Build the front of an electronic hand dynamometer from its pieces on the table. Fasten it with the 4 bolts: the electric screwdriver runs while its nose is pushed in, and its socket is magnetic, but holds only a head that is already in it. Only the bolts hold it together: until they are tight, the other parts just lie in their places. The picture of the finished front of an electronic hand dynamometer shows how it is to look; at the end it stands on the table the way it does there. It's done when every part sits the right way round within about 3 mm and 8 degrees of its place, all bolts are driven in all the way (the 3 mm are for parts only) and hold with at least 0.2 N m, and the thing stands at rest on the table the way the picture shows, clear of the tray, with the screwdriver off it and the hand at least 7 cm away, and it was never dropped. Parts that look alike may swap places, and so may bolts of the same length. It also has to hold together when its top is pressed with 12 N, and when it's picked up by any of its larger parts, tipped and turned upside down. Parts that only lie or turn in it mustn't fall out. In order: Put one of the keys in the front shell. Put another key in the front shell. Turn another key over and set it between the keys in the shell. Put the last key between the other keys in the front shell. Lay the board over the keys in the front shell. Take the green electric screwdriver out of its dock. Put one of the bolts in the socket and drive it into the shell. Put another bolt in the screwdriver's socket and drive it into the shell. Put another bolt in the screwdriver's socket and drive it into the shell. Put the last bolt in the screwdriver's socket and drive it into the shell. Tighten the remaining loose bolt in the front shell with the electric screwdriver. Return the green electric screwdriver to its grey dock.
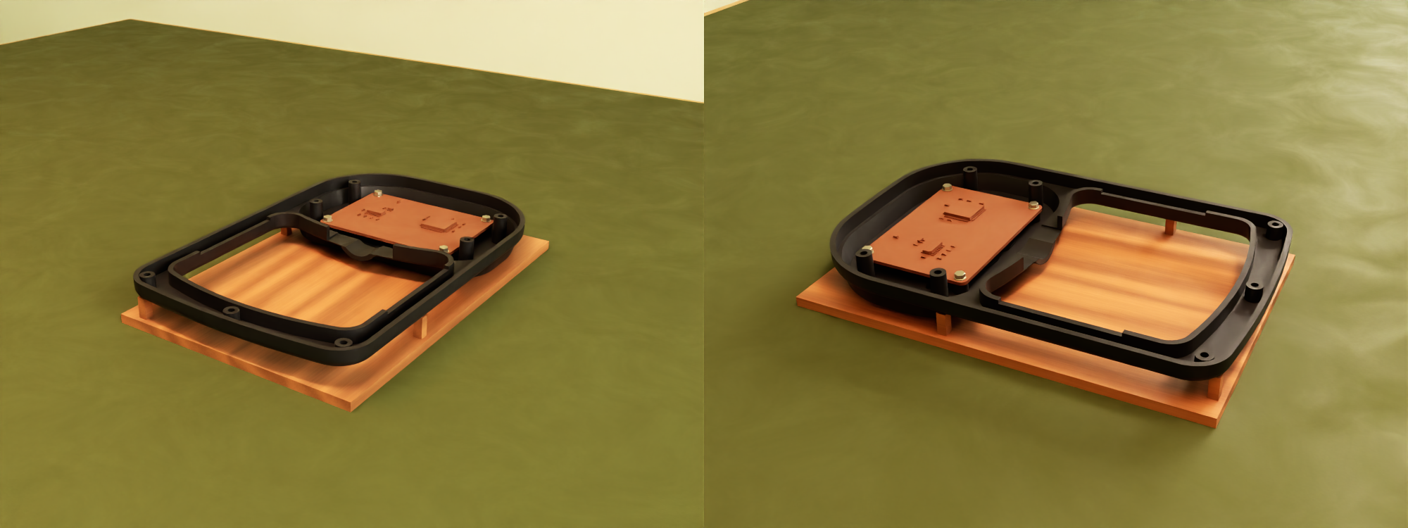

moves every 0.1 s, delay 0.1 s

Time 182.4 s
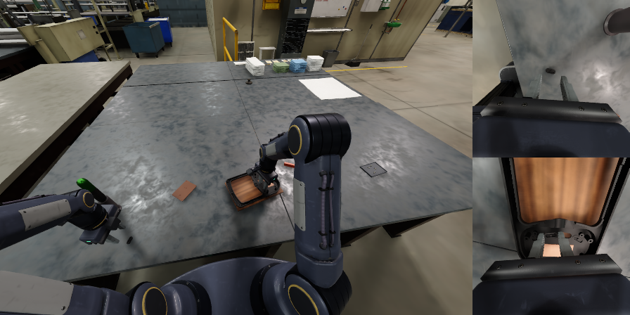C546 R534666365500600501447499585028e540548314 L392653301500600500498500600038e413537251 E491546

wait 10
R501500499500500500492
hold
hold
hold
hold
hold
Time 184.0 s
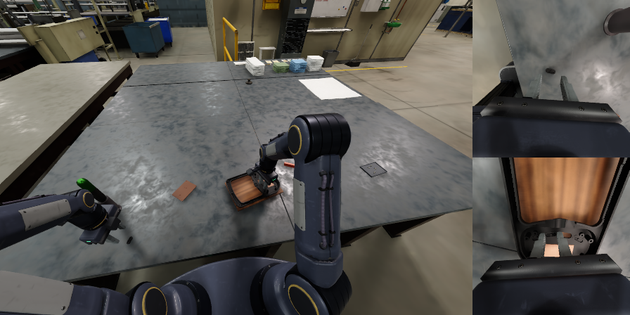C546 R534667365500600501447499585024e540548314 L392653301500600500498500600038e413537251 E491546

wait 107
R500493499 L503507499500503500500
R500483499 L507520499500509500500
R501472498500497500500 L508527498500511500500
R502465496500493500500 L506527498500509500500
R504459493500490500500 L504519498500506500500
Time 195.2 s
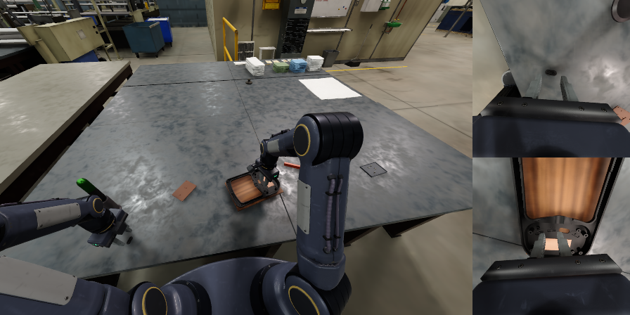C546 R534658364500600501444499583024e542545310 L395662301500600500510500599038e411539256 E491546

R506456491500488500500 L501508499
R508457489500488500500
R508459487500488500500
R507465488499490500500
R506472490499493500500 L501499500
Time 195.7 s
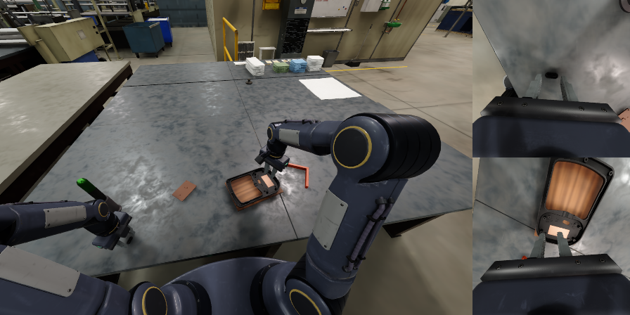C546 R537636359499600501428499569024e552537294 L395666301500600500514500599038e408541261 E491546

R504483494500496500500
R502493497
hold
hold
hold
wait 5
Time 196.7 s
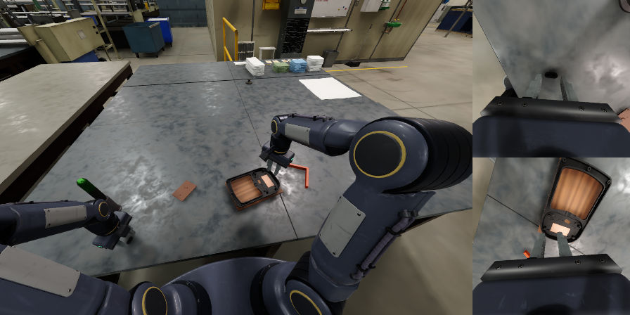C546 R539630357499600501424499565024e556535289 L395666301500600500514500599038e408541261 E491546

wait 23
L500501499
L500503499
L501504499
L501504499501499500500
L501504499
L500504499
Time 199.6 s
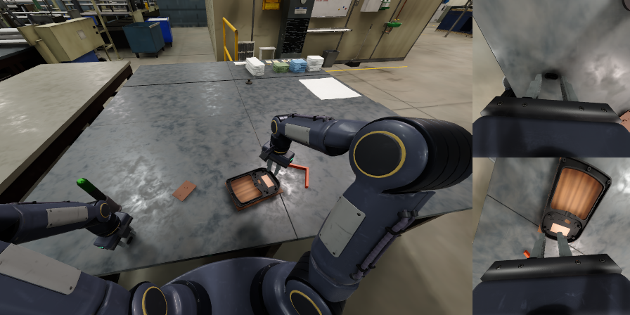C546 R539630357499600501424499565024e556535289 L395668301500600500513500599038e408542262 E491546

L500503499
L501502499
L501502499
L500502499
L500499499
